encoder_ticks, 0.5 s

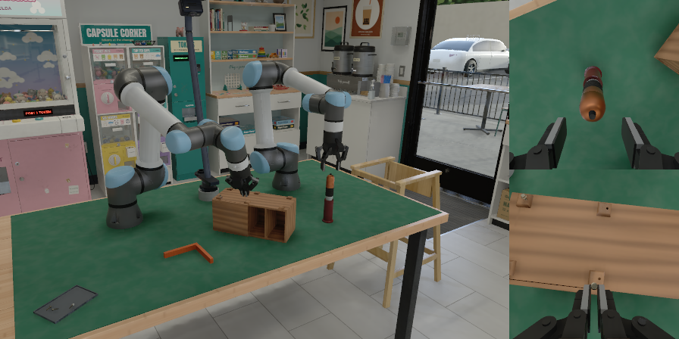R joints 18 10 103 98 64 -121, 444 -47 197, -34 35 -87, 71 70 1, 6. L joints -6 -8 112 104 90 -26, 492 332 249, 0 0 -100, -34 -94 0, 55. Camera 1676 -736 758, -81 48 -32, 51 86 0
2247,2160,3217,3168,2775,676,6,1979,1954,3325,3230,3073,1753,55

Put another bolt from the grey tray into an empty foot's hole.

2249,2173,3237,3205,2750,668,4,1978,1954,3325,3230,3072,1753,55
